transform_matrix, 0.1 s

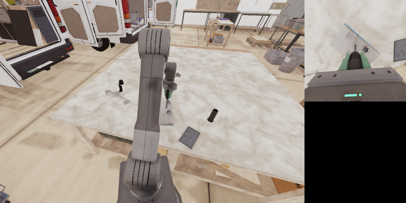R 576 -220 164, 0 -1 -100, -83 -56 0, 32. Base. Camera -85 -12 735, 72 -10 -68, -13 -99 0
matrix: 0.565 -0.825 0.000 0.576 -0.825 -0.565 -0.009 -0.220 0.007 0.005 -1.000 0.164; gripper: 0.032
base: 0.000 0.000 0.000

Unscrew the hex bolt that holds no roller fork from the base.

matrix: 0.130 -0.992 -0.004 0.576 -0.992 -0.130 -0.007 -0.221 0.007 0.005 -1.000 0.165; gripper: 0.000
